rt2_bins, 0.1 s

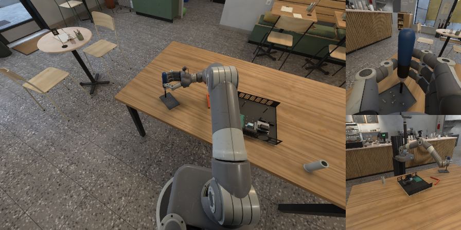R 676 360 160, -21 96 -19, 98 22 1, 25, tips 0 -24 176, 30 24 177, 0 25 177, -30 24 178. Base. Head 12 56. Camera 10 171 786, 55 12 -83, 21 -98 0

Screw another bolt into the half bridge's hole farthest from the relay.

0 128 128 128 128 128 128 238 128 128 128 128 128 128 128 128 128 128 128 128 128 128 128 128 128
